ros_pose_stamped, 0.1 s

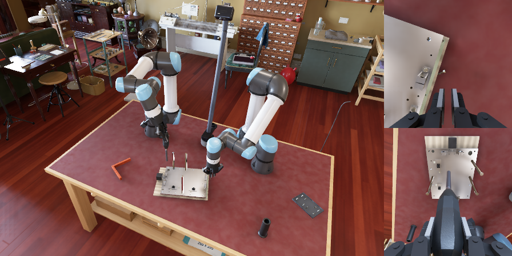R 468 -73 384, -11 31 -94, -94 -34 0, 32. L 338 167 79, -16 -2 -99, -62 78 8, 9. Camera 1371 488 1252, -72 -33 -61, -42 91 2
right_pose: {position: {x: 0.4679, y: -0.0726, z: 0.3843}, orientation: {x: -0.807, y: 0.567, z: 0.136, w: 0.099}}
right_gripper: {position: 0.0320}
left_pose: {position: {x: 0.3384, y: 0.1667, z: 0.0791}, orientation: {x: 0.329, y: -0.941, z: -0.016, w: 0.081}}
left_gripper: {position: 0.0089}

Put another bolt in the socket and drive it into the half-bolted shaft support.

right_pose: {position: {x: 0.4679, y: -0.0720, z: 0.3851}, orientation: {x: -0.807, y: 0.567, z: 0.136, w: 0.099}}
right_gripper: {position: 0.0223}
left_pose: {position: {x: 0.3364, y: 0.1639, z: 0.0713}, orientation: {x: 0.341, y: -0.940, z: -0.005, w: 0.013}}
left_gripper: {position: 0.0094}
